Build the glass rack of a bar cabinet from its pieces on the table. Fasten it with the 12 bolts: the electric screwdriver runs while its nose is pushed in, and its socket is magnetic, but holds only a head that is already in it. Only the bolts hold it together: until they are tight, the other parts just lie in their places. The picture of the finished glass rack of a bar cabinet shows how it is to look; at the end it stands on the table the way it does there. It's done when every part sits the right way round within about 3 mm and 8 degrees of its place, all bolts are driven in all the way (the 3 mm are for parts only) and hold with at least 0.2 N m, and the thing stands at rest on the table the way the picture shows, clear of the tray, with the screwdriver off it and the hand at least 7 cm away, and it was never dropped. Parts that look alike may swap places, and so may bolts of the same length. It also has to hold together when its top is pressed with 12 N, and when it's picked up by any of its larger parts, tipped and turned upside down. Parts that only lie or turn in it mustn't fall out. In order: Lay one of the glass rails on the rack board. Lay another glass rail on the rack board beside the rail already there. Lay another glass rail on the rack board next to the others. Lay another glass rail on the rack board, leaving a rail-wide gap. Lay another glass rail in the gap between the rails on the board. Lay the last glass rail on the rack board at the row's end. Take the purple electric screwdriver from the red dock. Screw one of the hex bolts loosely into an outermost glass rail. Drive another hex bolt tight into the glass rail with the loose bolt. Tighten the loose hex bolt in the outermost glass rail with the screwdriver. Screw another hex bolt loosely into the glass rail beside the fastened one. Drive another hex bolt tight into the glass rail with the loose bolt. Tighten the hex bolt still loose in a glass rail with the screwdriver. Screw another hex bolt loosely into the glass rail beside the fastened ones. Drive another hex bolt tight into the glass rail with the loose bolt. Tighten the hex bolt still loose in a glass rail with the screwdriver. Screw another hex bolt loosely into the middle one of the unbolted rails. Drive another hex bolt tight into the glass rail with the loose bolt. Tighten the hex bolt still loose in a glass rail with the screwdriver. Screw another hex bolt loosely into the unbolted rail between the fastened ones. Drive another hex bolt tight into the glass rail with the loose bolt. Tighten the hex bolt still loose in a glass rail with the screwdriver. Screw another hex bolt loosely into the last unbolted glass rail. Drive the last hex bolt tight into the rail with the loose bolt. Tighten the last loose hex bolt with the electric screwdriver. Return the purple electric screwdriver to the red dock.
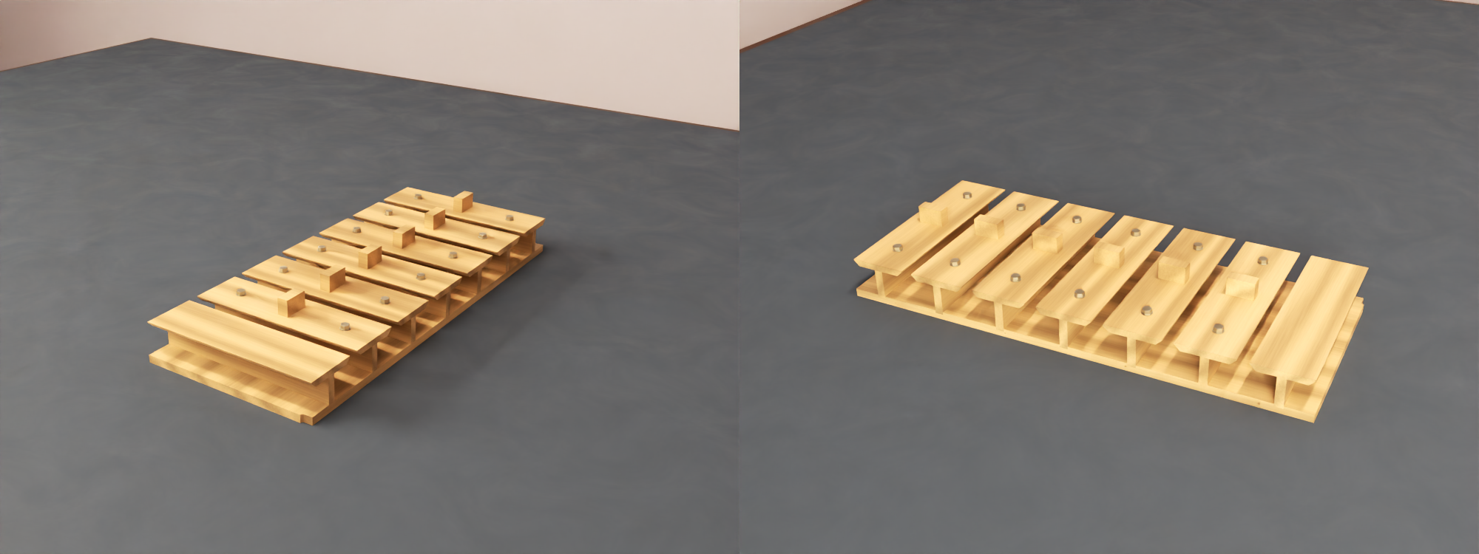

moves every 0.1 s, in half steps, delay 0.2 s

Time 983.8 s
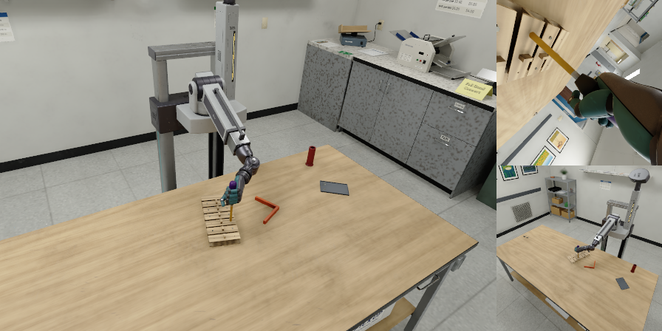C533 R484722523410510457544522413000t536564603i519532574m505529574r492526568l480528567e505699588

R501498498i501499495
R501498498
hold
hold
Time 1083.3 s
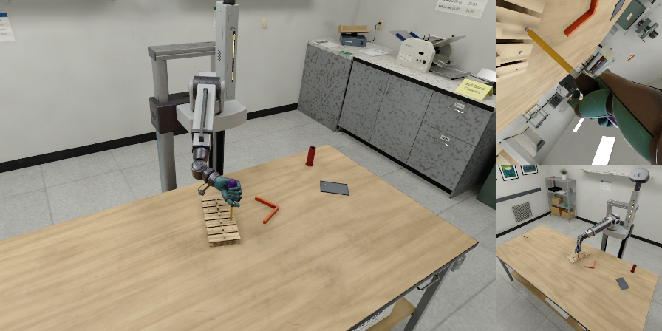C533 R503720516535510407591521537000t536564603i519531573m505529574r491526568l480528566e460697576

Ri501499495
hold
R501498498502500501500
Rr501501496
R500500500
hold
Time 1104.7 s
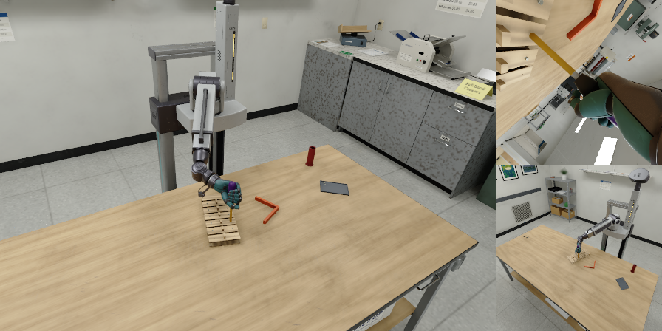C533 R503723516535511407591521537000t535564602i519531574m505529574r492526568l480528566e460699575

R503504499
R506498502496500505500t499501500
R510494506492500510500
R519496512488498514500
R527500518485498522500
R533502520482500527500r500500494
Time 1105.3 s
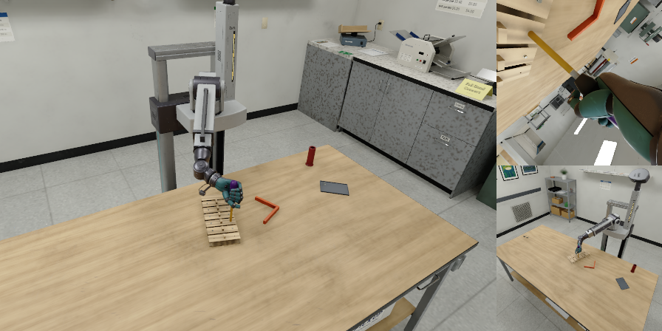C533 R505722517535509407589528536000t536564602i519531574m505529574r492526568l480528566e462697577

R535504521482500527500
R531506519484498528500
R529508519486498524500
R522506514490498520500
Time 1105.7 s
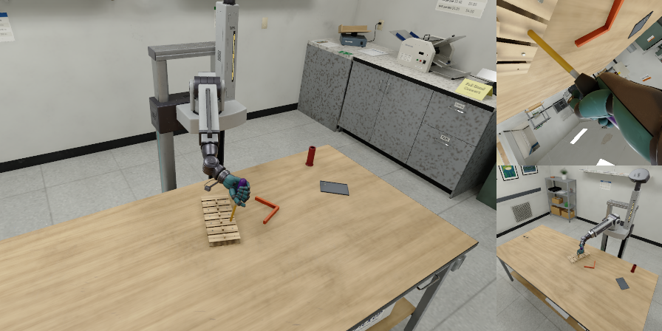C533 R512722522534503406580550531000t536564603i519531573m505529574r492526568l480528566e470695584

R514504508494498515500
R507500503l502501486
R503496499r499500494
R501488498501500503500i501500494
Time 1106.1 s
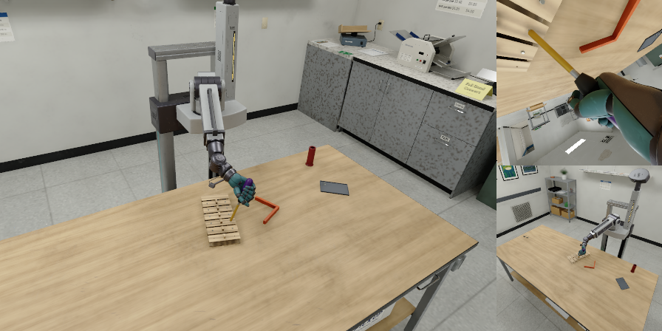C533 R515723524535501406575560528000t536564603i519531573m505529574r492526568l480528566e475694587

R500484500
R502488501
R501496498
Rt498502499
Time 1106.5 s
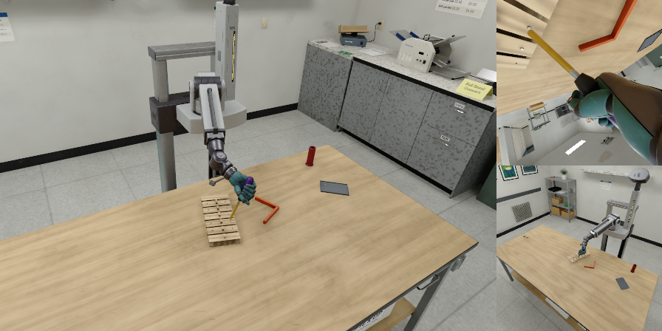C533 R516720524535501406574561528000t536564602i519532573m505529574r491526568l480528566e475692587

Ri501499495
R500500500500500500500
Rt497503499
R501500498r500500495
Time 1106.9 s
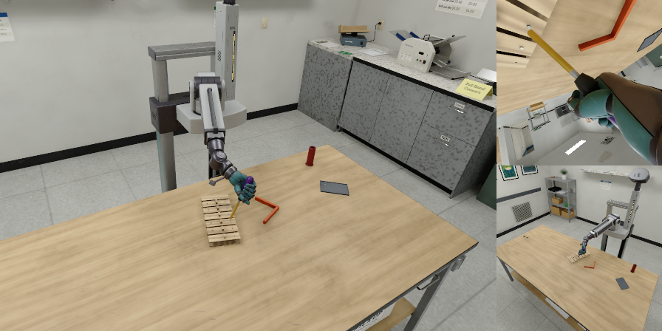C533 R516720524535501406574561528000t536564602i519532573m505529574r491526568l480528566e475692587

hold
Rt497503498
hold
hold
hold
hold
Rt497503499
hold
hold
hold
hold
Rr501500495
hold
Rt497504498
hold
hold
Rr499500495
hold
hold
hold
hold
Rt497503498
hold
hold
hold
Ri501498495
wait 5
Rt498503499i502499495
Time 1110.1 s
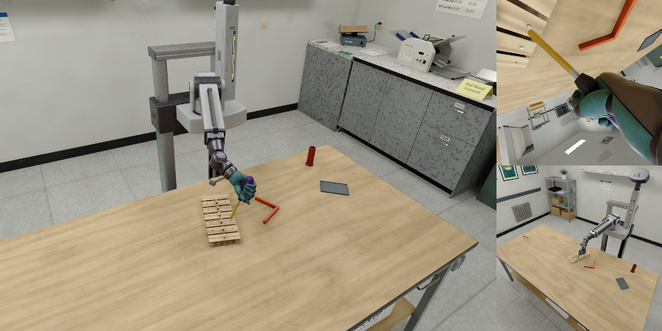C533 R516720524535501406574561528000t535565602i519531574m505529574r492526568l480528566e475692587

hold
hold
hold
Rt499501499
hold
Rt499500500
hold
Ri501499494r500500494
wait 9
Ri500499494
hold
hold
hold
Rt498502499i501499495l503502486
hold
Rt498503499
R502488496
R501470492l502501486
R505450483t497503498
R511436474
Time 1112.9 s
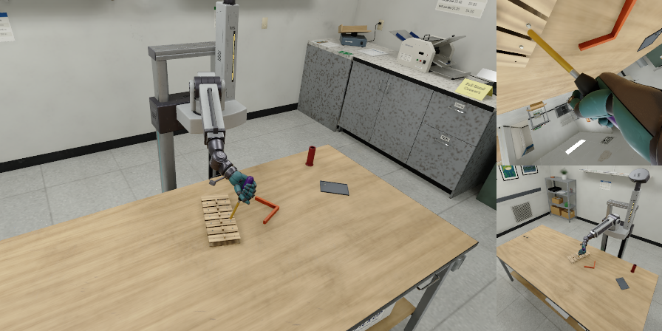C533 R516718524535501406574561528000t536564602i519531573m505529574r492526568l480528566e475690586

R515432469r500500495
R513432469l502501487
R509448473t497503499
R506470481
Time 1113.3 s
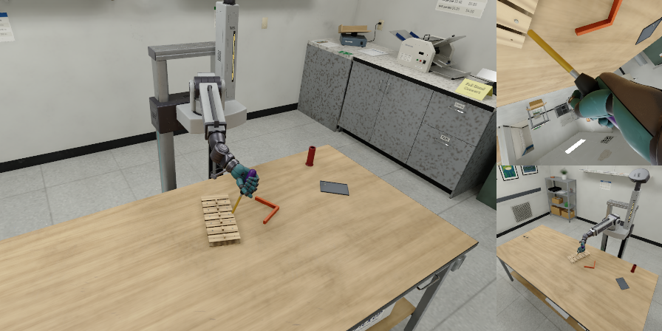C533 R518705518535501406574561528000t535565602i519531573m505529574r492526568l480528566e477678581

R504486491
R502494496
hold
hold
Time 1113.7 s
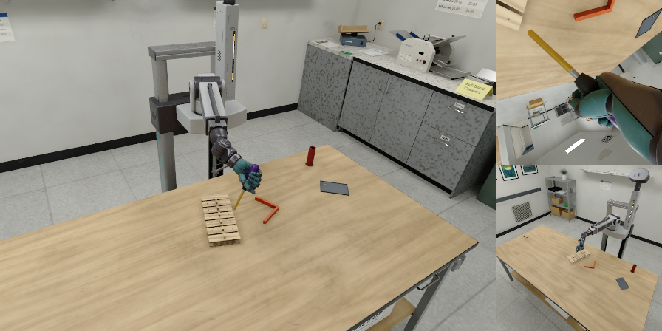C533 R519699515535501406574561528000t534565602i519531573m505529574r492526568l480528566e478675579

Rt498504498
hold
Ri502500495
hold
hold
Rt497503498
Ri501499495
hold
hold
hold
Ri501498495
Rt497502499
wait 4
B500507500
Ri502498495 B500520500
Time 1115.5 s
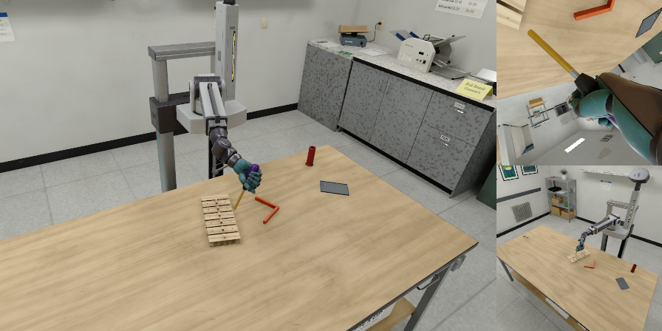C533 R519699515535501406574561528000t534565602i519532574m505529574r492526568l480528566e478675579

B500533500
B500544500
Rt499502500 B500551500
Rt500501500 B500553500
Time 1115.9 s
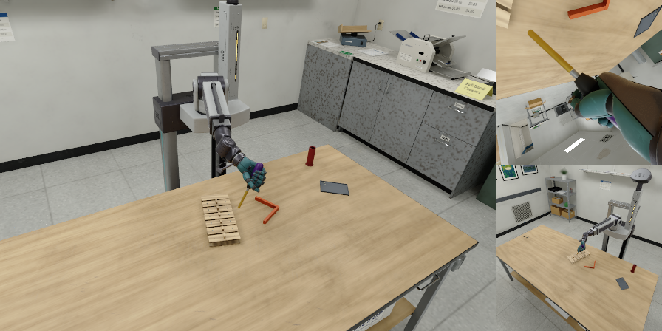C533 R528699521535501406574561528000t534565602i519531574m505529574r492526568l480528566e490675586

B500551500
Rt499501499i501499494 B500545500
B500534499
B500520499
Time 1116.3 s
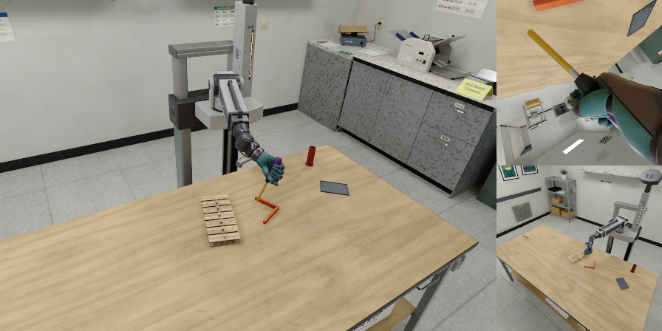C533 R548698533535501406574561528000t536564603i520531574m505529574r492526568l480528566e508675598

hold
hold
hold
hold
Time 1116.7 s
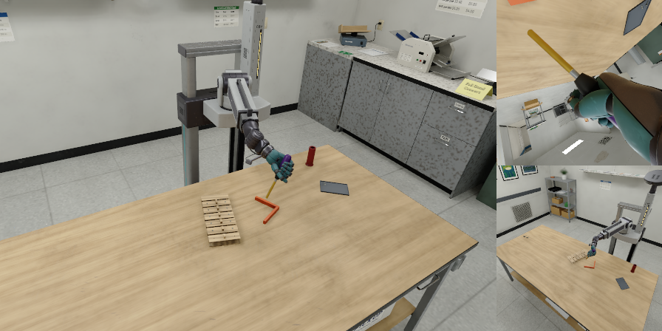C533 R553699536535501406574561528000t536564602i519531573m505529574r492526568l480528566e512675600

hold
hold
Rl501501486
hold
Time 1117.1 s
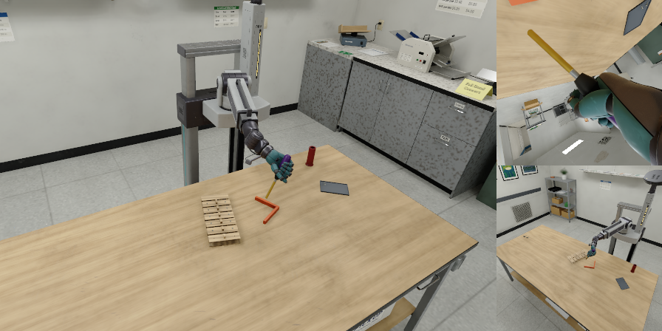C533 R553699536535501406574561528000t536564602i519531573m505529574r492526568l480528566e512675600

hold
hold
Ri500500494l502501486
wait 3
R504498502497496507500i501499495
R510494506491490516500t498502499r499499494
R517498511483482525500t497502499l502501486
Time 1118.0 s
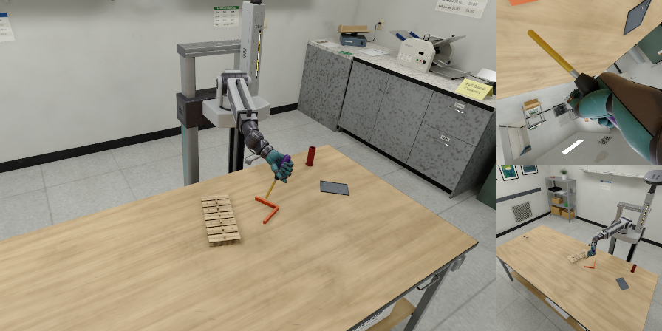C533 R553699536535501406574562528000t536564602i519532573m505529574r492526568l480528566e512674600

R522506514478476532500
R526510515474472537500
R526510515473470539500t497503499
R525510513473470539500
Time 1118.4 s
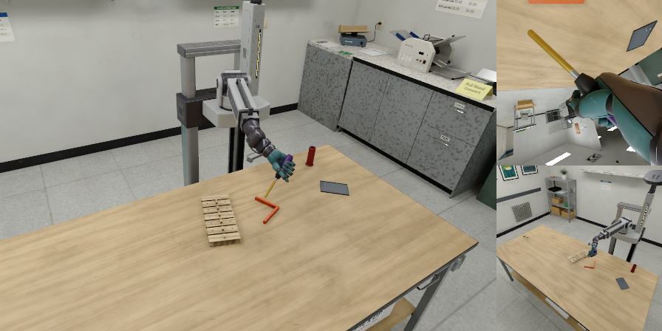C533 R558699540549495413555579527000t535564602i519531573m505529574r491526568l480528566e515673601

R527510513474470537500r500500494
R526510515474468537500
R526508515474468537500
R527508513475468535500t497503499
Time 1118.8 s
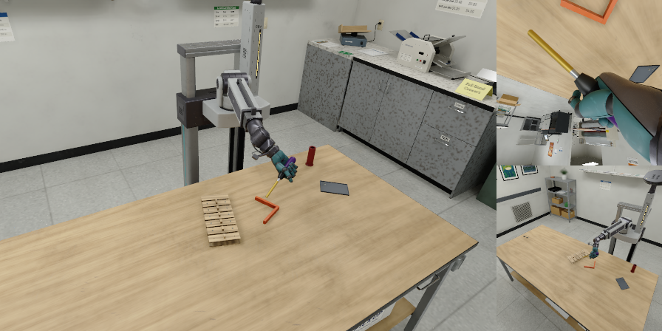C533 R565701544570495428524596516000t535565602i519532573m505529574r491526568l480528566e519673601

R527508513475466535500
R529508514475464535500i501499495r501500495
R529508514473464534500
R529508514473464534500
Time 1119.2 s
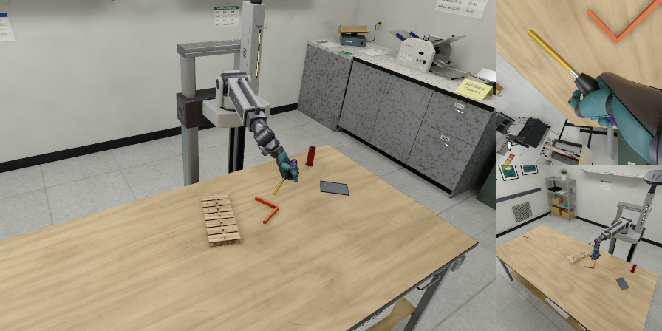C533 R571703548586503449496600498000t534565602i519532573m505529574r491526568l480528566e524672601

R527506513475464533500t497504498l503501486
R527504513475464533500
R529506514474464532500
R530506512474462532500i502499495r500500495
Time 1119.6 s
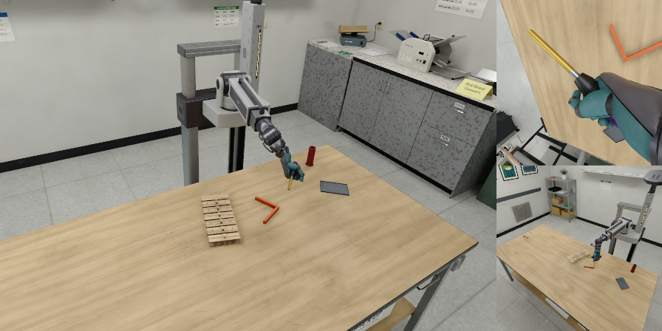C533 R578706552595517473475593473000t534565602i519532573m505529574r492526568l480528566e530670600

R530506512475462533500l502501486
R530504512476462531500t498503497r499501495
R531504513476460531500
R531504513476460531500
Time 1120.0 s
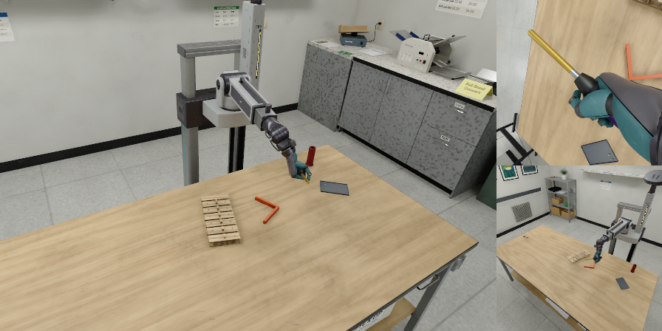C533 R584708556593537495466577446000t534565602i519532574m505529574r492526568l480528566e537668599

R531504515476460531500
R531504515479460530500t499501500
R532504516479458530500
R533506514479458530500t499500501r500500494
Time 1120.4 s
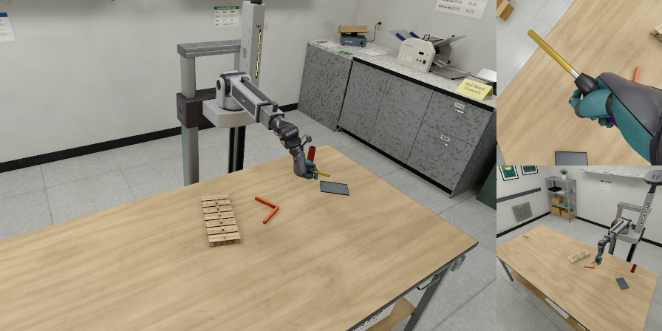C533 R591710561580559514471558424000t535566601i519532574m505529574r491526568l480528566e546665599

R534506516479458530500
R532506516479458530500t499501500
R532506516479458530500
R534506518481458529500
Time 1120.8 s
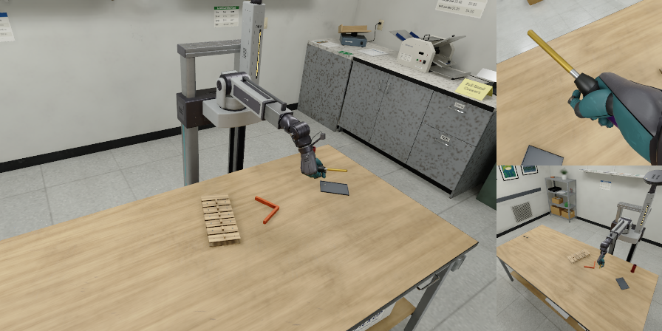C533 R598712565557578525488539409000t536564602i519532574m505529574r491526568l480528566e557663600

R534504518481458529500l502501486
R534504516481456529500
R534506518483456530500
R534506518483458532500
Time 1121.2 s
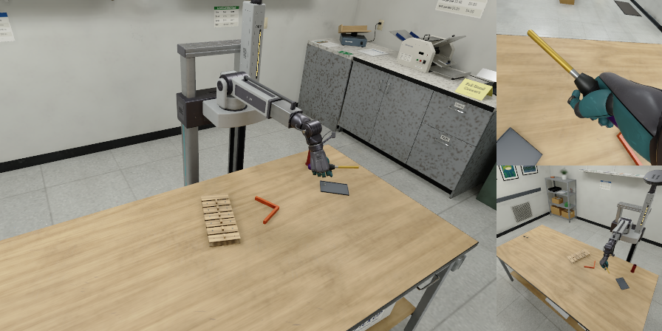C533 R604714569529592526512524404000t536564602i519532574m505529574r491526568l480528566e569662602

R534506518483458530500i501498495
R535508521485456531500
R535510521485456531500r500499494
R535508521485458531500i500499495
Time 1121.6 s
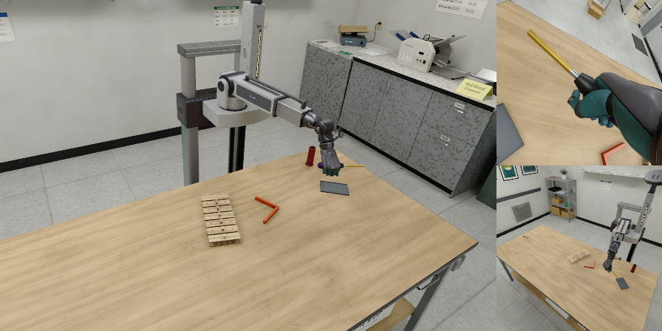C533 R611716573498598519539518410000t536564602i519531574m505529574r491526568l480528566e582662606

R533508520487458531500
R533508520486458533500
R533510520486458533500
R532510522489458532500t498502499
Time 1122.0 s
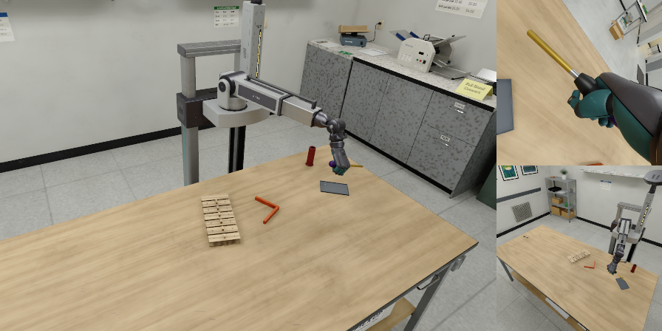C533 R617719578470595502562521425000t536564602i519531574m505529574r492526568l480528566e595664612

R532510522489458532500
R532512522490458535500t497502499
R529512523490458535500
R529510523490460535500t497503499r501500495
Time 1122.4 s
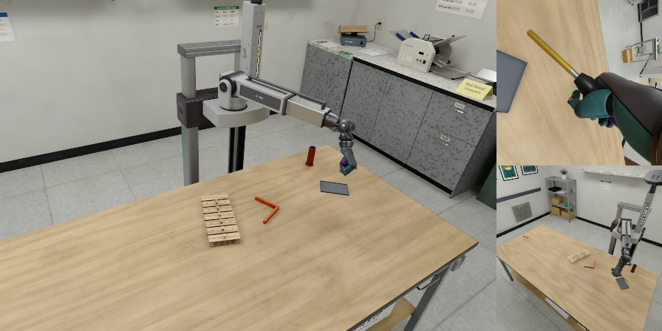C533 R624721582449584480577533445000t536564602i519531574m505529574r492526568l480528566e608668619

R529512523489460537500
R530512521491460537500i501500495
R529512523491462537500t498503498
R528514522491462537500r500500495
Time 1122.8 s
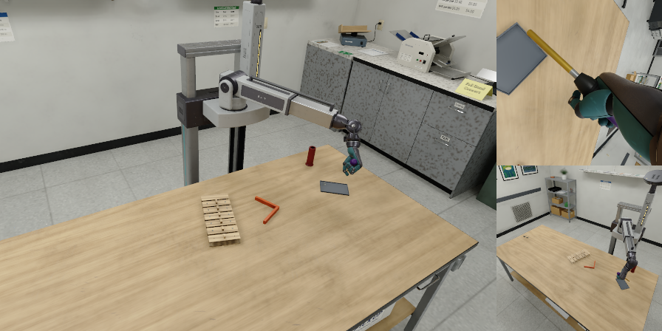C533 R630723586438564455578552466000t535564602i519531574m505529574r492526568l480528566e619673628

R528514522493462538500i502499495
R528512522492464540500
R528514522492464540500t498503499
R528518520492464540500
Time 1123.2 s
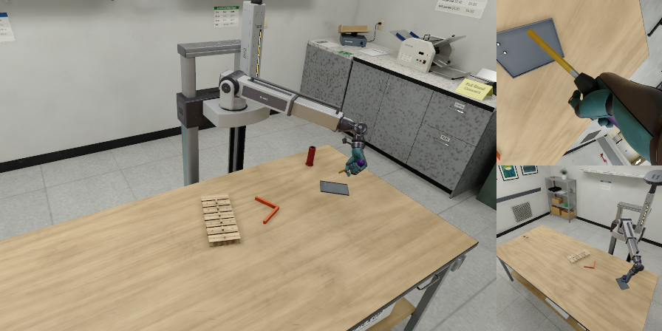C533 R637726591438541433567573483000t535565602i519532573m505529574r492526568l480528566e629680637

R527520520491466542500t497503499r499500495
R526530521493468543500
R526538521493468543500
R523550518494472536500
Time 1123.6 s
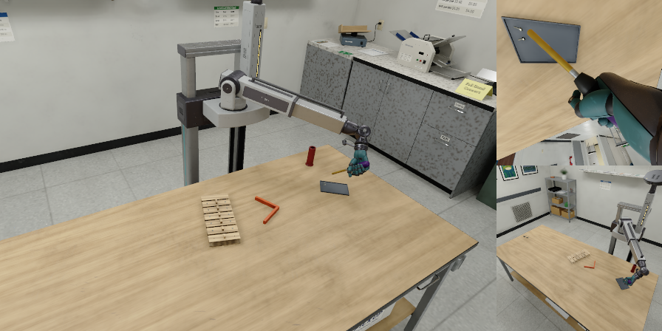C533 R643729595450517415543590492000t535565602i519532574m505529574r492526568l480528566e637691647

R518560514495480528500
R510558506497488518500t497504498
R504546502
R500526500502498501500
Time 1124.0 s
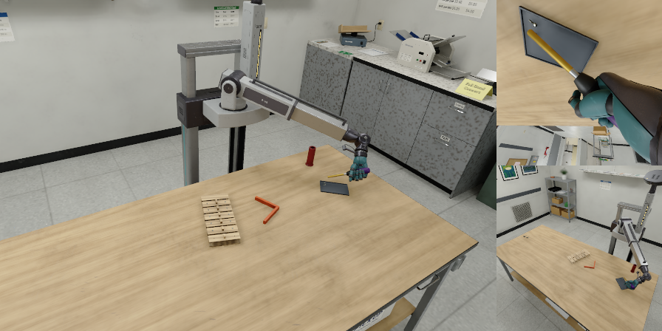C533 R648741598464501407519598493000t535565602i519532574m505529574r491526568l480528566e642707653

R498508499
hold
Rr500501495
hold
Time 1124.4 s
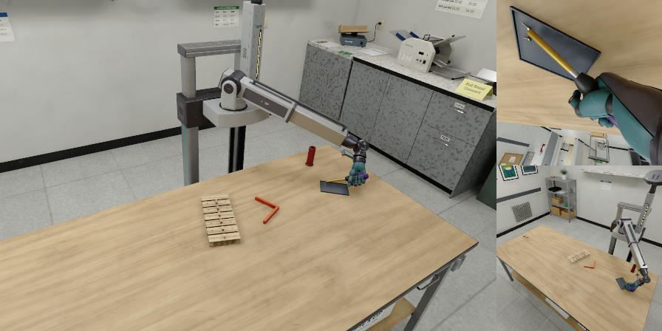C533 R649746598465499406517598493000t535565602i519532574m505529574r491526568l480528566e642710653

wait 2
Rt497503498i501498494
R500498500502500501500
hold
Rt497503498r501500495
hold
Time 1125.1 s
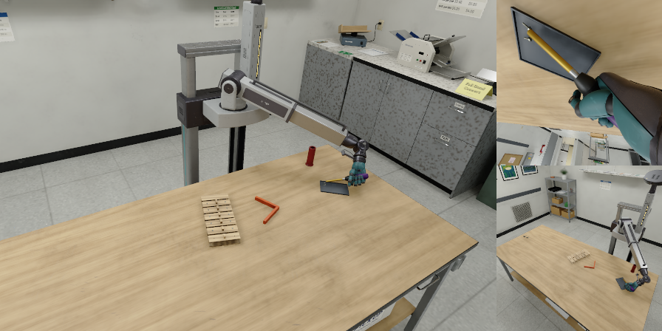C533 R649746599465500406517598493000t534566601i519531573m505529574r492526568l480528566e642710653

hold
hold
hold
hold
Rr500499494
hold
Rt498502499r499499495
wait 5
Rt499502499
hold
Rr500500495
hold
hold
Ri502499495
hold
hold
Rt498501500
Rt499501500
Rt499500500
Ri501499495
hold
hold
hold
Rr501501495
Ri500499495
hold
hold
hold
Rt498502500r500500495
Rt497502500
Rr499500495
Rt497503499
hold
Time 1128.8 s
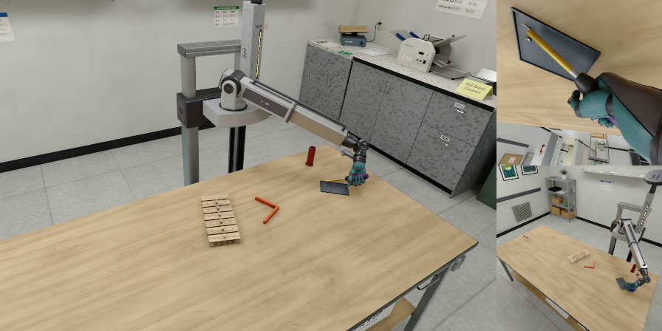C533 R649746599465500406517598493000t535565602i519531573m505529574r491526568l480528566e642710653

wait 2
Rt497503498
hold
R499500497
R500504496t498503498i502499495
R498508495r500500494
R497510497
R496508498t498503499
R494506500
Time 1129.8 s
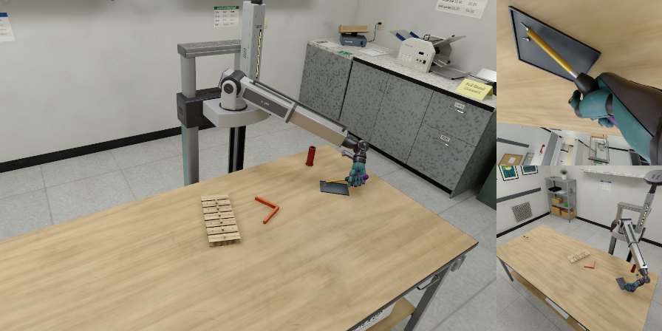C533 R649747598465500406517598493000t535565602i519531574m505529574r491526568l480528566e642712652

R492504499
R492500499t497504498
R491500501
R488500502
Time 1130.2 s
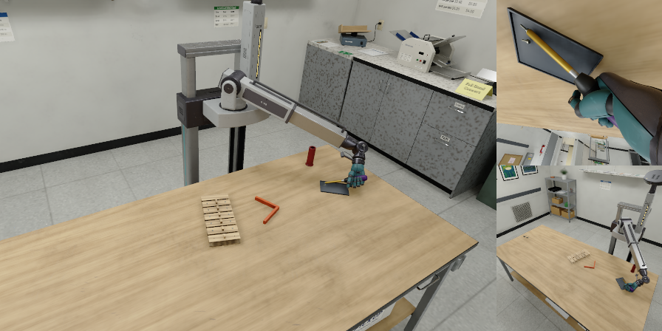C533 R648748598465500406517598493000t535565602i519531574m505529574r492526568l480528566e641712653

R488498502r500499495
R491498501
hold
hold
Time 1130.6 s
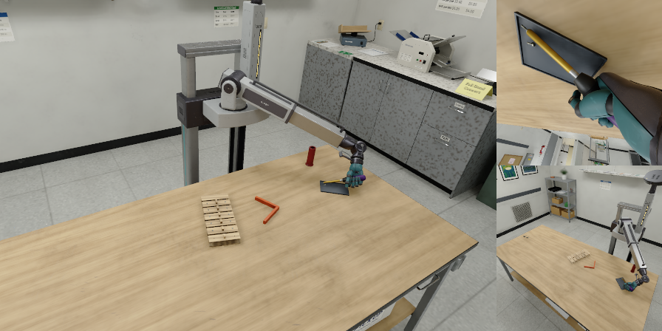C533 R646748599465500406517598494000t535565602i519531574m505529574r492526568l480528566e639712653

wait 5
Rt497504497
hold
Rr501500495
hold
hold
hold
Rt497503499
Rr500500494
hold
Rt498503499r499500495
hold
hold
hold
hold
Rt498504498
hold
hold
hold
Rt498504497
hold
hold
Rt499503498
hold
hold
Rr500501495
hold
hold
hold
hold
Rt498503499
Ri501499494
hold
Rr500500495
hold
R498500499
R496500500
hold
R497498501t498503498i500499495
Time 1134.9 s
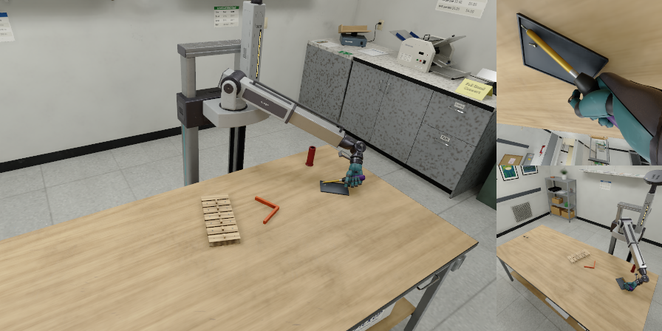C533 R645748599465500406517598494000t536565602i519531573m505529574r492526568l480528566e638712653

hold
Rr501499494
R499500502
hold
